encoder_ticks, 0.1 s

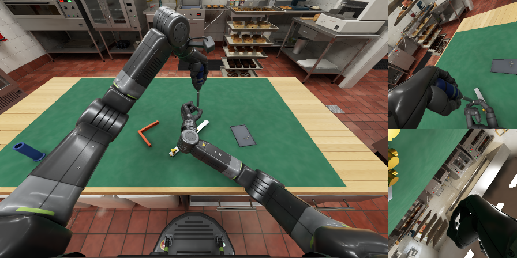R joints 41 5 -59 93 -46 -68 -18, 595 -22 181, 77 -64 -2, 64 77 0, 0, tips 18 40 106, 19 53 107, 6 45 65, -10 42 58, -21 41 53. L joints 83 7 -45 75 52 -91 16, 590 -19 314, 1 -2 -100, -82 58 -1, 25, tips 16 -25 124, 24 -65 125, 7 -66 126, -10 -43 56, -22 -42 50. Torso joints 263. Base. Head 0 46. Camera 106 0 589, 65 0 -76, 0 -100 0
2519,2110,1376,3109,1528,1271,1843,0,18,40,106,19,53,107,6,45,65,-10,42,58,-21,41,53,2990,2124,1534,2902,2638,1015,2228,25,16,-25,124,24,-65,125,7,-66,126,-10,-43,56,-22,-42,50,263,0,0,2048,2048,2567

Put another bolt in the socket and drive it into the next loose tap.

2521,2110,1378,3114,1532,1268,1837,0,18,42,105,19,51,106,6,45,65,-10,42,58,-21,41,53,2991,2123,1534,2902,2638,1014,2228,10,19,-59,111,21,-48,119,6,-49,118,-10,-43,56,-22,-42,50,264,0,0,2048,2048,2568
